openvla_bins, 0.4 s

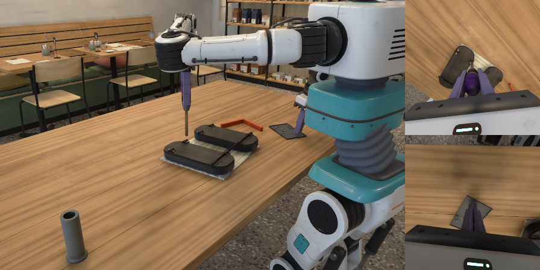R 397 -21 1389, -15 83 54, -75 26 -61, 2. L -58 -123 1179, -1 92 40, -17 -39 90, 32. Base. Camera 565, 0 -92 -40

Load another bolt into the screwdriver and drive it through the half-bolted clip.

110 93 110 128 61 99 1 128 128 128 128 128 128 0 128 128 128
